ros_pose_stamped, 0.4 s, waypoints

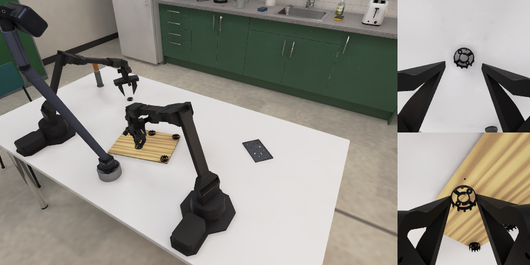R 171 -31 823, 1 0 -100, 49 87 0, 37. L 535 379 804, 0 0 -100, -87 49 0, 56. Camera -491 -757 1633, 68 40 -62, 52 -86 0
right_pose: {position: {x: 0.1714, y: -0.0307, z: 0.8227}, orientation: {x: 0.255, y: 0.967, z: 0.000, w: 0.005}}
right_gripper: {position: 0.0374}
left_pose: {position: {x: 0.5347, y: 0.3792, z: 0.8042}, orientation: {x: -0.503, y: 0.864, z: 0.001, w: 0.002}}
left_gripper: {position: 0.0559}

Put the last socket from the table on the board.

right_pose: {position: {x: 0.1704, y: -0.0305, z: 0.8173}, orientation: {x: 0.256, y: 0.967, z: 0.002, w: 0.005}}
right_gripper: {position: 0.0330}
left_pose: {position: {x: 0.5345, y: 0.3792, z: 0.7985}, orientation: {x: -0.503, y: 0.864, z: 0.001, w: 0.002}}
left_gripper: {position: 0.0585}
